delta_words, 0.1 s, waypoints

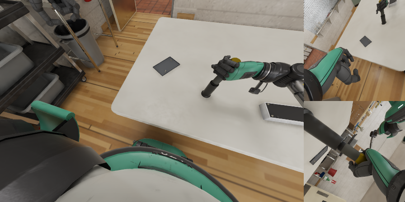R 241 306 330, -53 5 85, -85 4 -53, 0, tips 33 53 113, 20 37 76, 5 40 78, -10 36 77, -23 39 86. L -282 166 378, 0 100 0, -85 0 -52, 16, tips 17 -25 106, 17 -68 108, 6 -43 74, -10 -41 66, -21 -40 59. Base. Head 19 54. Camera 481, -5 89 46, 100 5 0

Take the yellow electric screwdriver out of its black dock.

R left 1 down 1 near 1 tipaway 0t500511491i500505487m500501484r501501481l500500467 L right 1 tipaway 0t500500500i500500500m500500500l499500499 B500500500 E499500
